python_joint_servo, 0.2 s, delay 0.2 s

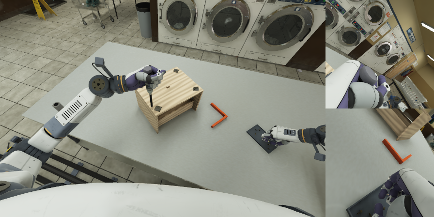R joints 12 55 -11 54 103 -76 -101, 438 -532 32, 4 6 -100, 44 90 7, 2, tips 18 35 106, 18 59 108, 6 43 74, -10 41 66, -22 39 60. L joints 27 42 -33 115 118 -35 27, 460 26 403, -37 -93 1, -93 37 -7, 0, tips 35 -65 102, 20 -39 67, 6 -37 67, -9 -32 63, -22 -31 61. Torso joints 771. Base. Camera 123 6 713, 58 5 -81, 9 -100 0
right.servo_j([0.210, 0.965, -0.198, 0.935, 1.794, -1.327, -1.756])
right.gripper.move(0.002)
right.move_thumb(0.018, 0.035, 0.106)
right.move_index(0.018, 0.059, 0.108)
right.move_middle(0.006, 0.043, 0.074)
right.move_ring(-0.010, 0.041, 0.066)
right.move_little(-0.022, 0.039, 0.060)
left.servo_j([0.463, 0.726, -0.570, 2.000, 2.066, -0.616, 0.477])
left.gripper.move(0.000)
left.move_thumb(0.035, -0.065, 0.102)
left.move_index(0.020, -0.039, 0.067)
left.move_middle(0.006, -0.037, 0.067)
left.move_ring(-0.009, -0.032, 0.063)
left.move_little(-0.022, -0.031, 0.061)
torso.move(0.771)
base.move(0.000, 0.000, 0.000)

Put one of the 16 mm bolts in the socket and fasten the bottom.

right.servo_j([0.209, 0.966, -0.198, 0.936, 1.794, -1.327, -1.756])
right.move_middle(0.006, 0.044, 0.074)
left.servo_j([0.457, 0.724, -0.570, 1.996, 2.064, -0.620, 0.467])
left.move_thumb(0.035, -0.069, 0.099)
left.move_index(0.021, -0.046, 0.056)
left.move_middle(0.005, -0.045, 0.057)
left.move_ring(-0.010, -0.044, 0.053)
left.move_little(-0.022, -0.039, 0.048)
